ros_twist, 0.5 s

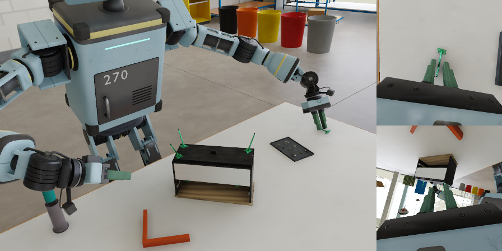R 466 -235 203, 1 86 -50, -88 -23 -42, 22. L 506 663 18, 50 -14 -85, -26 -97 1, 18. Base. Camera 1137 -484 716, -72 51 -48, 61 79 -7

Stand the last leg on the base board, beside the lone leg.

right_twist: {linear: {x: 0.000, y: 0.000, z: 0.000}, angular: {x: 0.00, y: 0.00, z: 0.00}}
right_gripper: {position: 0.022}
left_twist: {linear: {x: 0.003, y: 0.001, z: -0.008}, angular: {x: 0.00, y: 0.00, z: 0.00}}
left_gripper: {position: 0.018}
cmd_vel: {linear: {x: 0.000, y: 0.000}, angular: {z: 0.000}}
